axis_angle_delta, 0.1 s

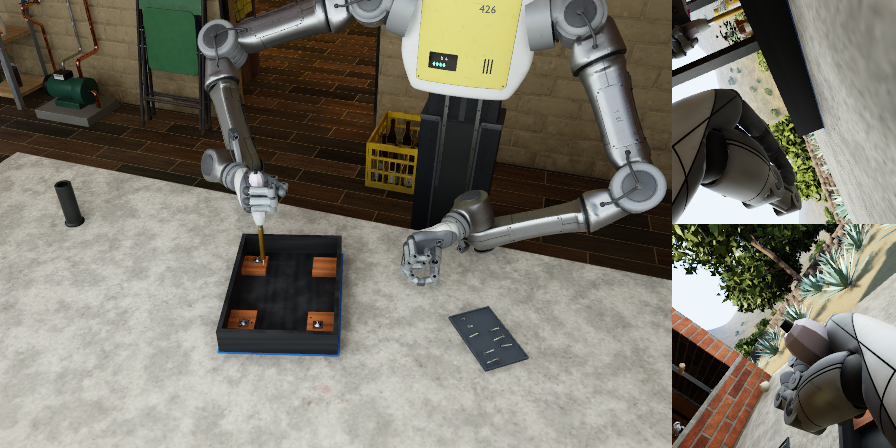R 560 -266 228, -8 100 3, 100 8 4, 0, tips 23 66 114, 22 44 69, 6 44 69, -11 40 64. L 573 20 74, 95 18 -25, -20 98 -8, 0, tips 19 -47 122, 20 -55 124, 7 -47 73, -11 -45 64. Base. Camera 1455 127 863, -77 -25 -59, -32 95 0

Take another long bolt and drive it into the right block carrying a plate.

right position: 0.1 -0.1 0.3; rotation: 0.97 0.26 -0.03 0.3; thumb: 0.1 0.4 -0.2; index: 0.0 0.7 -0.6; middle: 0.0 0.4 -0.5; ring: 0.0 0.8 -0.6
left position: 0.0 0.0 0.0; gripper: 0.0; thumb: 0.2 -1.5 -0.7; index: 0.3 1.4 -0.9; middle: 0.0 0.0 0.0; ring: 0.0 0.0 0.0
